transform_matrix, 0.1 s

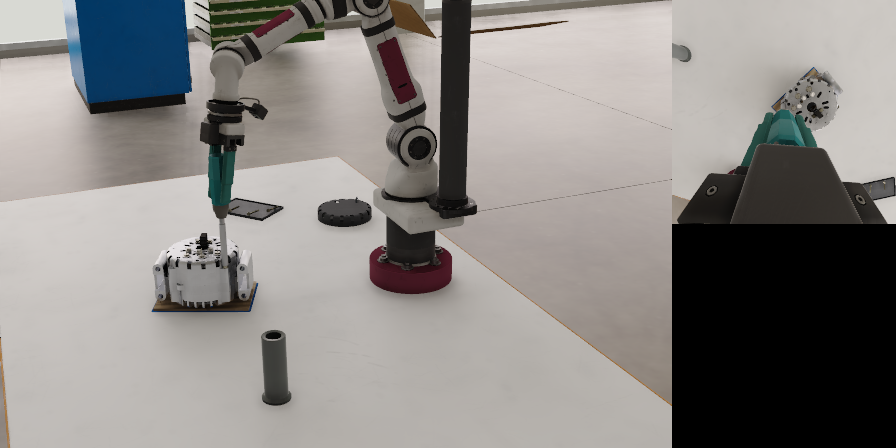R 388 -8 997, 15 6 -99, 32 -95 0, 31. Camera 748 1583 1561, -32 -87 -36, -93 36 -2
matrix: 0.935 0.319 0.152 0.388 0.314 -0.948 0.056 -0.008 0.162 -0.004 -0.987 0.997; gripper: 0.031

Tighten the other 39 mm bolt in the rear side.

matrix: 0.935 0.319 0.153 0.388 0.315 -0.948 0.055 -0.008 0.162 -0.003 -0.987 0.995; gripper: 0.000
